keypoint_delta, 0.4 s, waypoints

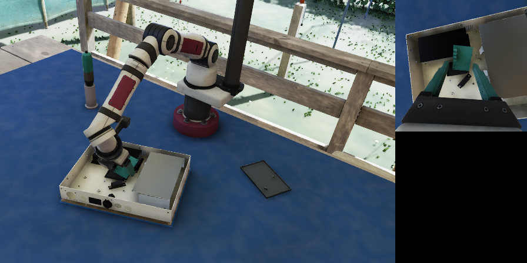R -154 713 782, 10 87 49, 89 14 -43, 59. Camera 768, 6 58 81, 100 -9 0

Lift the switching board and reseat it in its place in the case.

R501511505501499501500499499
